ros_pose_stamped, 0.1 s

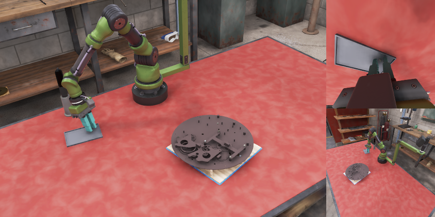R 87 -331 18, 22 12 -97, -48 88 -1, 17. Camera 1238 -579 917, -72 37 -59, 50 87 -6
pose: {position: {x: 0.0873, y: -0.3314, z: 0.0183}, orientation: {x: -0.246, y: 0.961, z: 0.029, w: 0.124}}
gripper: {position: 0.0167}

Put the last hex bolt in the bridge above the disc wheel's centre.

gripper: {position: 0.0000}
